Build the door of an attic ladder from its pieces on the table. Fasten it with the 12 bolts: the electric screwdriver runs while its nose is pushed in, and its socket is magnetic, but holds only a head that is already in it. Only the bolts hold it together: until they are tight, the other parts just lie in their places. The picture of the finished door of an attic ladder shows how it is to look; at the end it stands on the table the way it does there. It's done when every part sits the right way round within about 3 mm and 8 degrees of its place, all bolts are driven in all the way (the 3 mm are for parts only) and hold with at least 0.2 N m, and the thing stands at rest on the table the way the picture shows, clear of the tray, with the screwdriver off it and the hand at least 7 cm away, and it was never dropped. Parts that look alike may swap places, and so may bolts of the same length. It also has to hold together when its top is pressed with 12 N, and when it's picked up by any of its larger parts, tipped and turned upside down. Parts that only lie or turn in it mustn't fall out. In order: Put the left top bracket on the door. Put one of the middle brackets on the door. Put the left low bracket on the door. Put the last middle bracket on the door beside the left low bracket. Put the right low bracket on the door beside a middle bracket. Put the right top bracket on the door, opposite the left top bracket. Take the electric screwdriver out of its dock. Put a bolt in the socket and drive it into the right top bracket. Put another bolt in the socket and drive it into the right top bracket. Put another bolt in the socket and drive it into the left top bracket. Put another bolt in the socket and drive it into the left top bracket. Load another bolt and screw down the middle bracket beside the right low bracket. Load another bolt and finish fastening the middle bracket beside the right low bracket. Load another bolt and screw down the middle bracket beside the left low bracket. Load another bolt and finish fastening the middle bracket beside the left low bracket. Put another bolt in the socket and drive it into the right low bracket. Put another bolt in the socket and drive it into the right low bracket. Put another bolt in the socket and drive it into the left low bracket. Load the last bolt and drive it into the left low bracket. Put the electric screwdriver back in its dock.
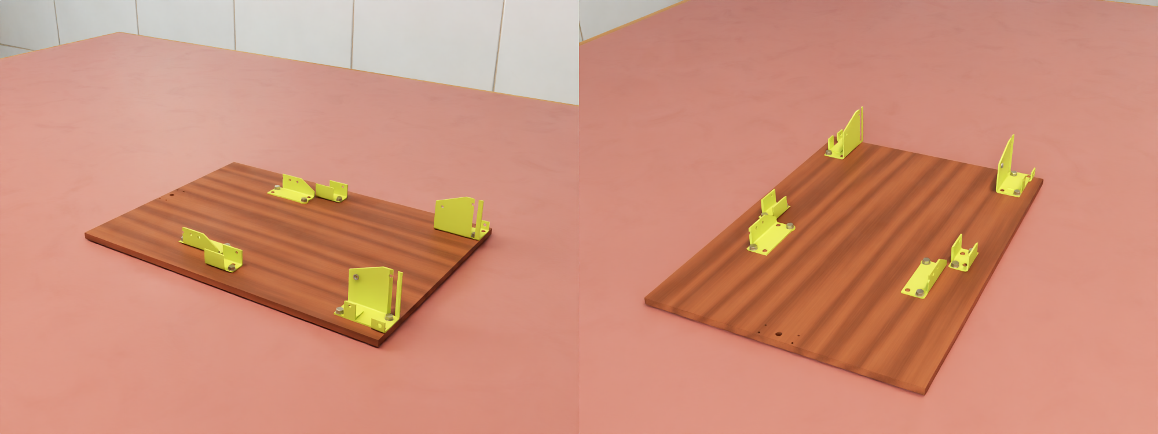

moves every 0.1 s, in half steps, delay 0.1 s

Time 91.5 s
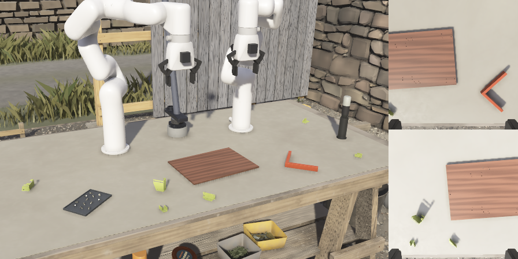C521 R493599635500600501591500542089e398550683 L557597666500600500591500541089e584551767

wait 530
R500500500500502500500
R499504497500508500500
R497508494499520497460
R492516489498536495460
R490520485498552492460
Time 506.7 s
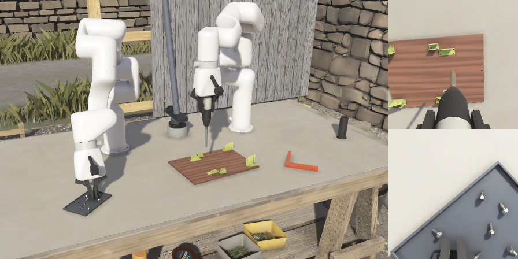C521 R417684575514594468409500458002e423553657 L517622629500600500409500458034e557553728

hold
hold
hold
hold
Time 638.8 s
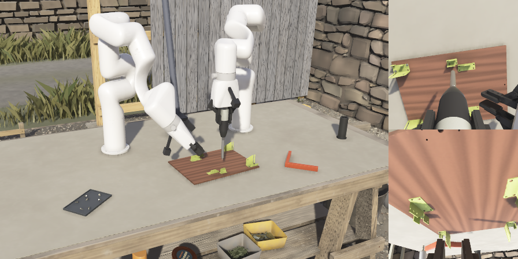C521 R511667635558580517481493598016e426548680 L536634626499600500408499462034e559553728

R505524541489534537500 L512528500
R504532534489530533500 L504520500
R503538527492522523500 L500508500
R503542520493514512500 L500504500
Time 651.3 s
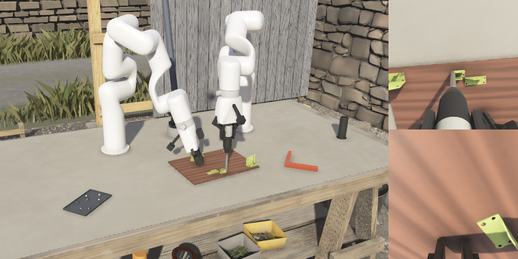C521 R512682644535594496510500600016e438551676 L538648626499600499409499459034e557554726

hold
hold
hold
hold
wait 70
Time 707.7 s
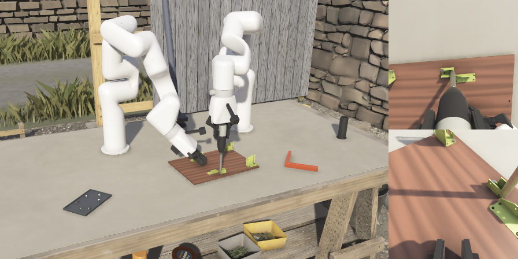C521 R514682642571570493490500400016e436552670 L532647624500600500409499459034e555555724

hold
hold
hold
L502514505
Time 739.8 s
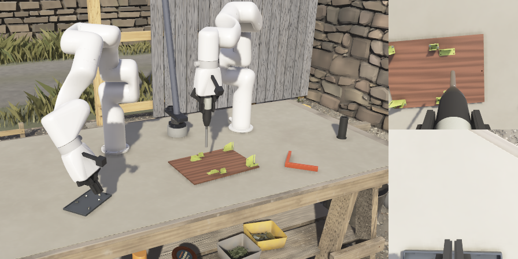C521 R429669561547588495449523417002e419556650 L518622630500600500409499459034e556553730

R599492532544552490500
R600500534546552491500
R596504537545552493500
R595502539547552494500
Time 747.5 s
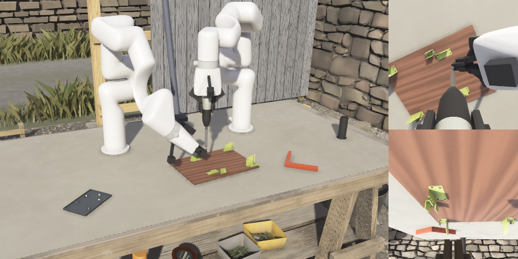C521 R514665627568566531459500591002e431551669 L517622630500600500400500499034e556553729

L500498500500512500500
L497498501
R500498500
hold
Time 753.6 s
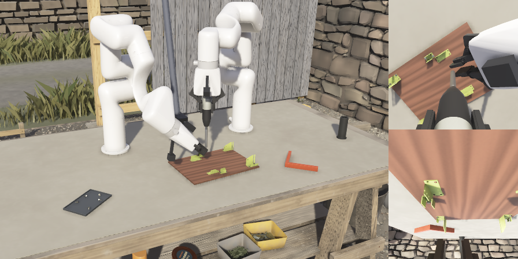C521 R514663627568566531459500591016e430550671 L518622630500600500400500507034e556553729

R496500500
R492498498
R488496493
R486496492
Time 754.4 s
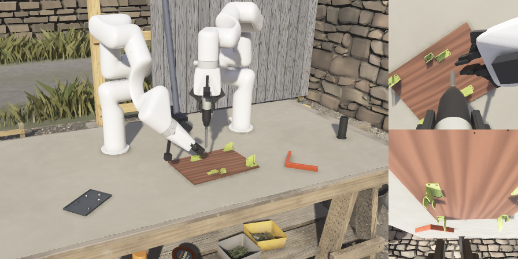C521 R510662626568566531458501591016e428550671 L517622630500600500400500505034e556552730

R501500503489488494500 L491514541500482500500
R502502505482480492500 L489520553500476500500
R501504507470468488500 L487522566500472500500
R500504509461458483500 L485522572500470500500
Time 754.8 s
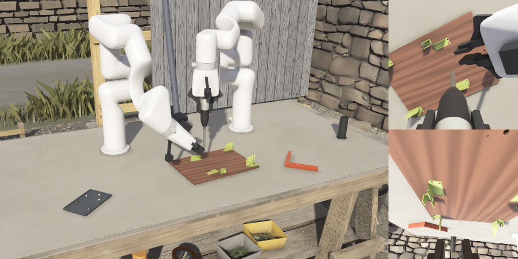C521 R510663627568566532446515583016e429550671 L515626641499600500401499489034e560550738

R500506512456452480500 L485522572500470500500
R500506512456450480500 L486522570500470500500
R500506512454450479500 L487526566500472500500
R501506510455450478500 L489528558500476500500
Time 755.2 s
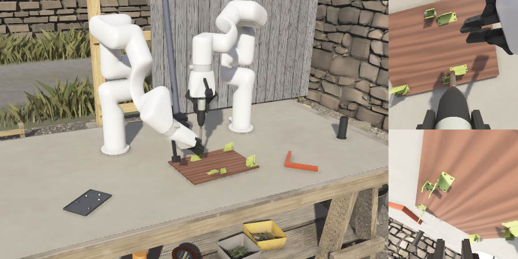C521 R510664629566567534427546550016e429550671 L512632656500600499405499468034e564548747

R501506514454446477500 L492532544502482501500
R502506513455448478500 L494530527502488501500
R502506513454446475500 L498526512
R500508512454444475500 L497518505500498500500
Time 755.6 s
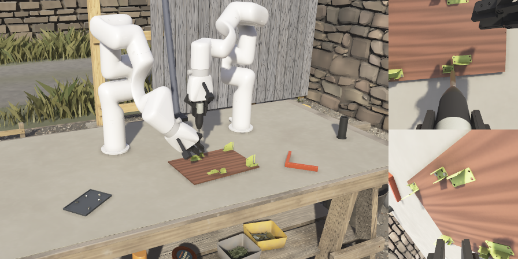C521 R511665632564568536427568501016e430550671 L511638662499600500409499459034e566548750

R500506512454446475500 L500510500
R502506513454446475500
R499506513455446473500
R500506512455446473500
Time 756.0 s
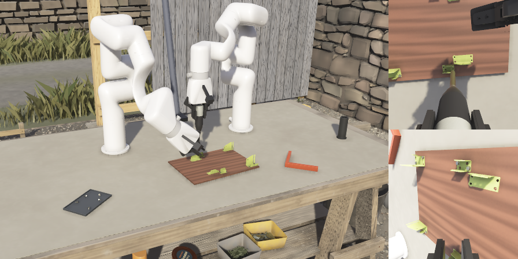C521 R511667634562569538449572452016e430550671 L511640662499600500409499459034e565548749

R500506512455444473500
R501504510457446474500
R501504510458446472500
R501506510458444472500
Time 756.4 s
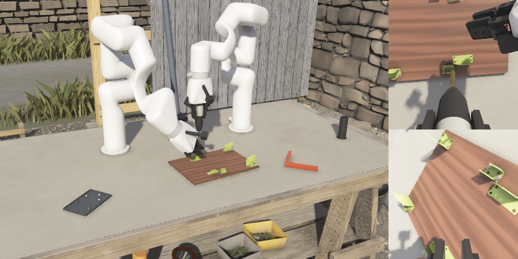C521 R511668636559569541489557418016e431550670 L511640662499600500409499459034e565548749

R500506512460446473500
R502504513459446471500
R502506513461446472500
R500508512463448473500
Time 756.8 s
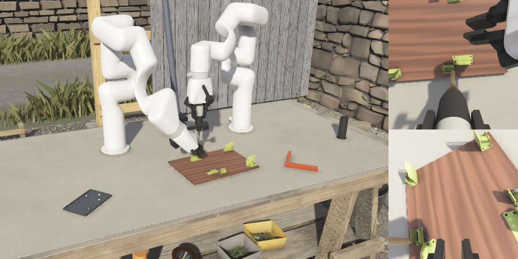C521 R511669639557570543532529410016e431551670 L511640662499600500409499459034e565548749

R500512509466452474500
R500520509470460479500
R502530505479470484500
R503536504487482491500
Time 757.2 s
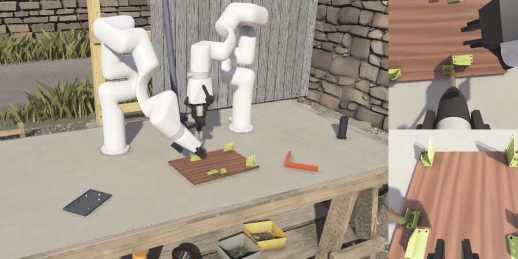C521 R512673640555570545560503420016e433552667 L511640662499600500409499459034e565548749

R499538502494492494500
R500528500
R498516499
hold
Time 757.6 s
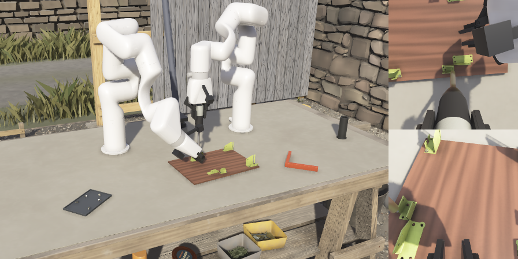C521 R511679641555570545563500423016e437554663 L511640662499600500409499459034e565548749

R500500500
hold
hold
hold
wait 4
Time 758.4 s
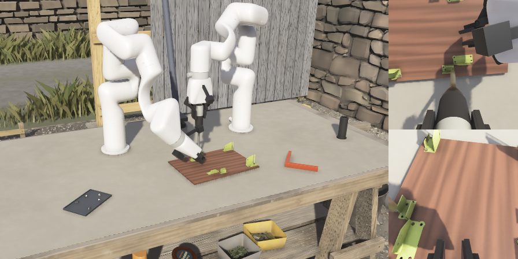C521 R511679641555570545563500422016e437554663 L511640662499600500409499459034e565548749

hold
hold
hold
hold
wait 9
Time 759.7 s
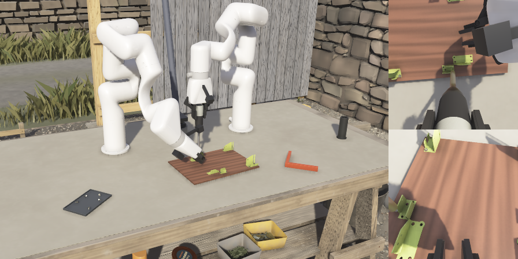C521 R511679641555570545563500422016e437554663 L511640662499600500409499459034e565548749

hold
hold
hold
hold
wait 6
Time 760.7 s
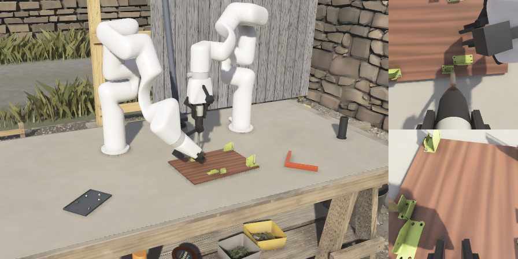C521 R511679641555570545563500422016e437554663 L511640662499600500409499459034e565548749

hold
hold
hold
hold
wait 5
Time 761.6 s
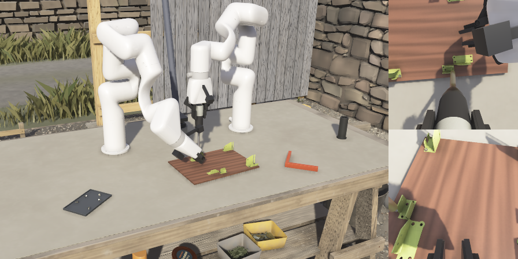C521 R511679641555570545563500422016e437554663 L511640662499600500409499459034e565548749

hold
hold
hold
hold
hold
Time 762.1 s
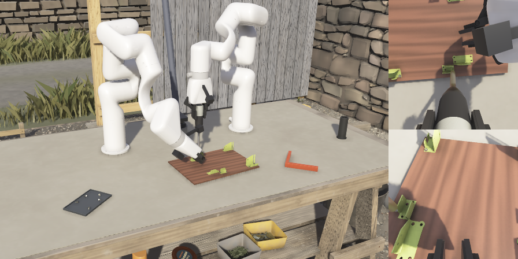C521 R511679641555570545563500422016e437554663 L511640662499600500409499459034e565548749

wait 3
R500506500 L500504500
R500512500 L500512500
R500514500e514506496 L499518502
R500510500 L499518502
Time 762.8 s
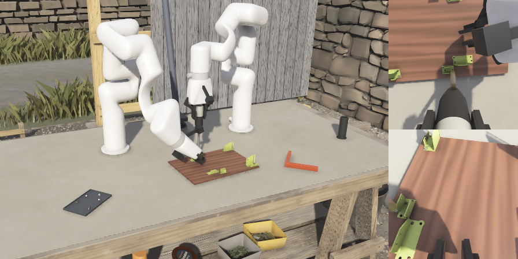C521 R511681641555570545563500422016e438554662 L511642662499600500409499459034e565548749

R500506500 L499512502
R498506499 L501508503
R499506502 L501504503
L501504503
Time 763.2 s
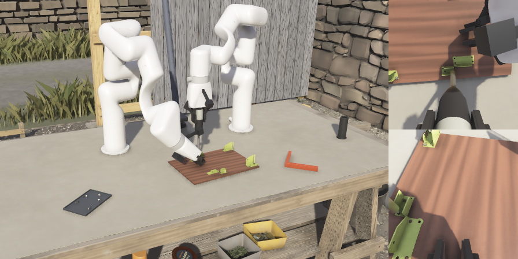C521 R511682641555570545563500422016e439555662 L511644663499600500409499459034e565548748

R499504502 L500502500
R499506502
L500500500
L500500500
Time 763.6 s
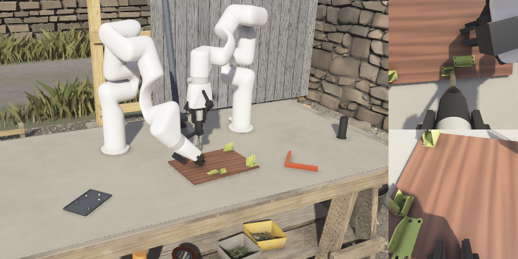C521 R511682641555570545563500422016e439555662 L511645663499600500409499459034e564548748

L500502500
hold
L500504500
hold
L500506500
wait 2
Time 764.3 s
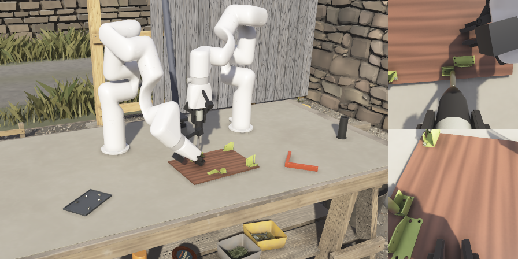C521 R511682641555570545563500422016e439555662 L511645663500600500409500459034e564548748

L500504500
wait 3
L500502500
L500500500
L499498497
hold
hold
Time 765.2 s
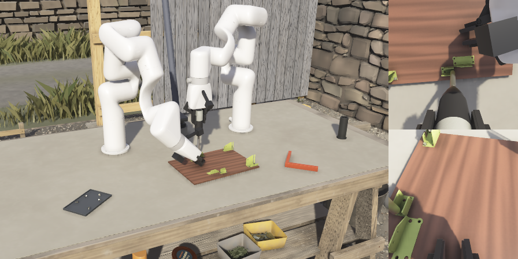C521 R511682640555570545563500422016e439555662 L511645663499600500409499459034e564548748

hold
L500500500
L500502500
L499504502
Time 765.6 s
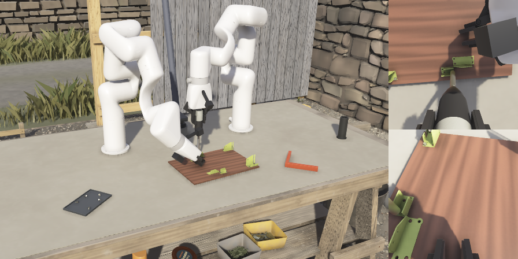C521 R511682640555570545563500422016e439555662 L511646662499600500409499459034e564548748

hold
hold
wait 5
L502500501
L502502501
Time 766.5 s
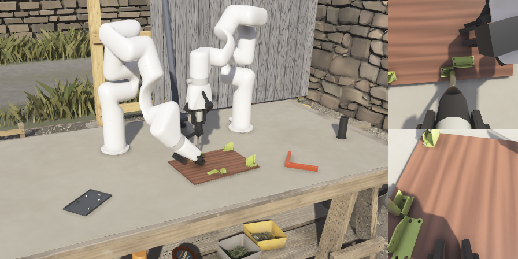C521 R511682640555570545563500422016e439555662 L511646663500600500409499459034e564548748

L500506500
L500508500
L501512503
L503514504
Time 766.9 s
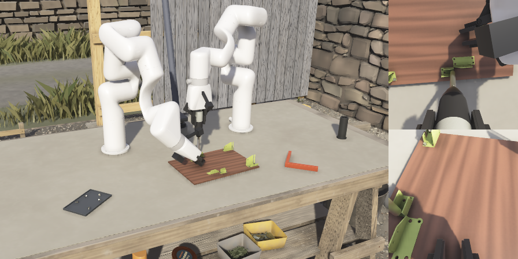C521 R511682641555570545563500422016e439555662 L511647663500600500409500459034e564548747

L501514503
hold
L501512503
hold
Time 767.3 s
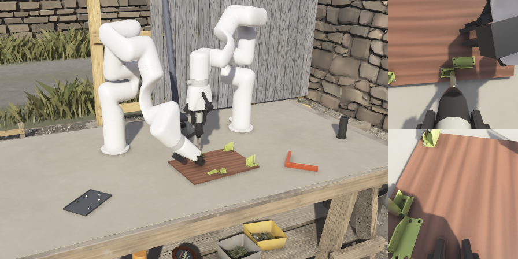C521 R511682641555570545563500422016e439555662 L511647663500600500409500459034e564548747

L503512504
hold
hold
hold
